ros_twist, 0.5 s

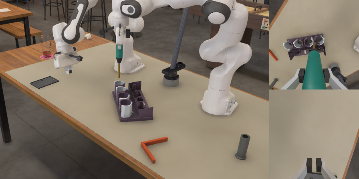R 491 -391 97, 6 36 -93, 93 32 18, 8. L 390 -68 330, 1 -1 -100, -70 -72 1, 36. Camera 1479 1069 888, -65 -61 -46, -70 72 4

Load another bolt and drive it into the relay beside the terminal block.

right_twist: {linear: {x: 0.077, y: -0.135, z: -0.053}, angular: {x: -0.55, y: -0.19, z: 1.26}}
right_gripper: {position: 0.009}
left_twist: {linear: {x: -0.062, y: 0.202, z: -0.036}, angular: {x: 0.00, y: 0.00, z: 1.04}}
left_gripper: {position: 0.026}
